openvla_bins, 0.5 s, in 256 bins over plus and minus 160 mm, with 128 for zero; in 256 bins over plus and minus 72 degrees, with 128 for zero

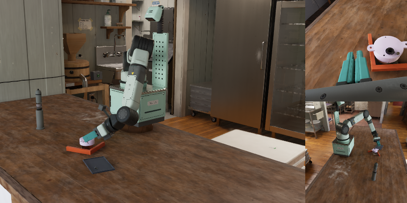R -289 162 1512, -83 45 34, 28 -21 94, 6. Camera 597, 1 -97 -23

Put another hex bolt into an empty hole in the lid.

123 117 141 137 123 161 15
